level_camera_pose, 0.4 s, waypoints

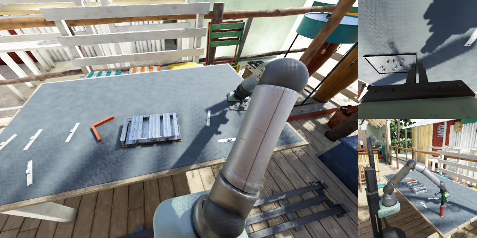R 343 582 660, -1 90 43, -100 -1 2, 6. Base. Camera 630, 0 74 67, 100 0 0
R586645415499590543400499502006 B500500500

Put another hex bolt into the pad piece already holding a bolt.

R578645413505599516405500532003
